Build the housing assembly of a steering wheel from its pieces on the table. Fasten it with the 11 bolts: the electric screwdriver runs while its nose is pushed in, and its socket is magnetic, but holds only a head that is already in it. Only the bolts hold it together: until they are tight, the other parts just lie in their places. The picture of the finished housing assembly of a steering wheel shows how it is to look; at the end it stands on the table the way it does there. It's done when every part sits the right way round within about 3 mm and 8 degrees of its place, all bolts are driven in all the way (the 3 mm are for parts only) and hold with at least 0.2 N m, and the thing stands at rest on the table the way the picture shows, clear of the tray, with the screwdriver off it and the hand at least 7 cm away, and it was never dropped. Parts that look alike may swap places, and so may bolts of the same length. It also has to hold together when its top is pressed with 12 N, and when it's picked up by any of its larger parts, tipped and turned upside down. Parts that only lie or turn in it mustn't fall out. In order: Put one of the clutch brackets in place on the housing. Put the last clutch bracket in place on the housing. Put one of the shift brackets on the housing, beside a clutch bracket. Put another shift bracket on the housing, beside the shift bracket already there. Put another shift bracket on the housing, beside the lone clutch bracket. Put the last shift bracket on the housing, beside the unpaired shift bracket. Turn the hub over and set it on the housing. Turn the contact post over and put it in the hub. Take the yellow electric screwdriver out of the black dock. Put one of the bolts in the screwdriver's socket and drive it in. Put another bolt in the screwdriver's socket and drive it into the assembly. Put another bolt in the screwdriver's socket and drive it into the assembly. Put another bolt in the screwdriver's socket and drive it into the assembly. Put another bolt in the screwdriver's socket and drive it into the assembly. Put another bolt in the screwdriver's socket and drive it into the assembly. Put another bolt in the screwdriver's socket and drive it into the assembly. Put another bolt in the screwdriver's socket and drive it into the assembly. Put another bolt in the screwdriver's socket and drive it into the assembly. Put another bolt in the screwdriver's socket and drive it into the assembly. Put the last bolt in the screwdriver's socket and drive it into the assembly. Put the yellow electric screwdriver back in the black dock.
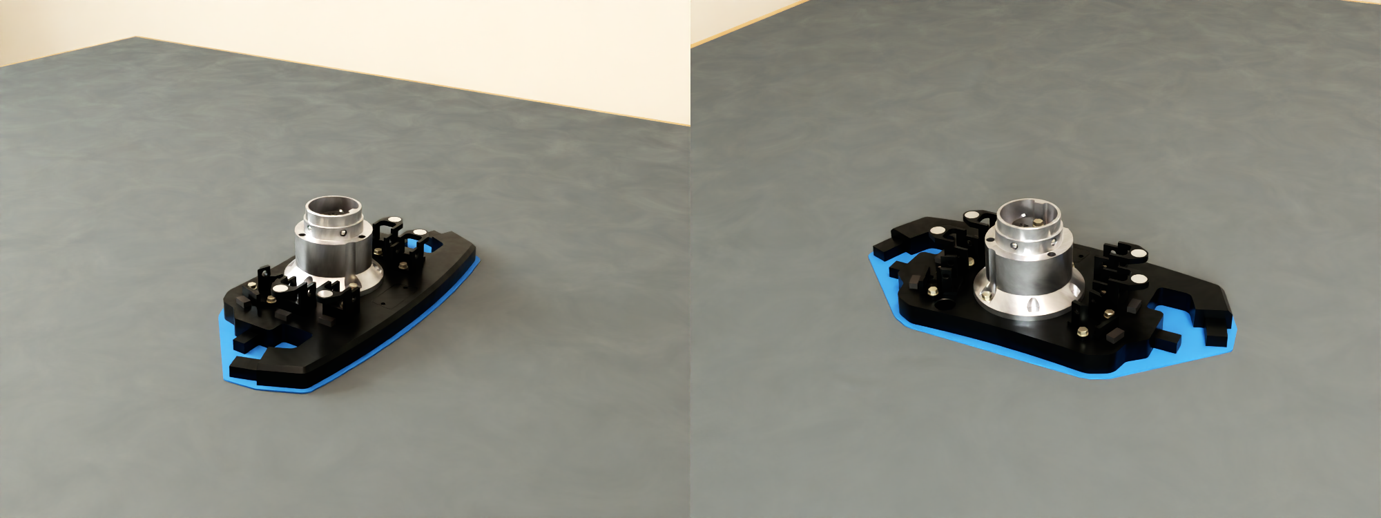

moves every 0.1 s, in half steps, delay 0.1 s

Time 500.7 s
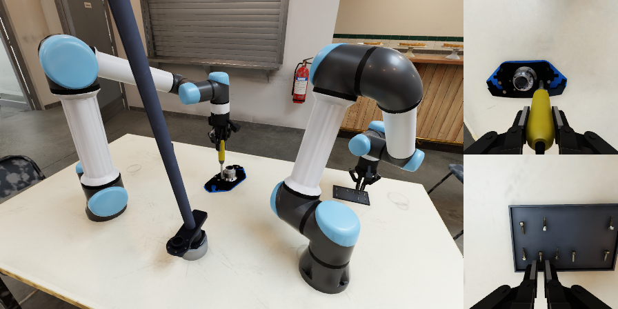C528 R644662475500600500406500535008 L489620488502600500438502422029

hold
hold
hold
hold
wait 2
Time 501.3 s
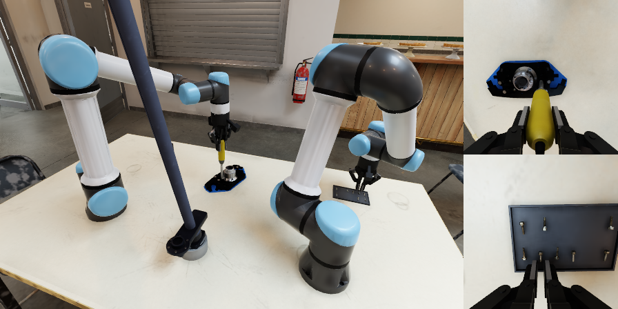C528 R644662475500600500406500535008 L489620488502600500438502422029

hold
hold
hold
hold
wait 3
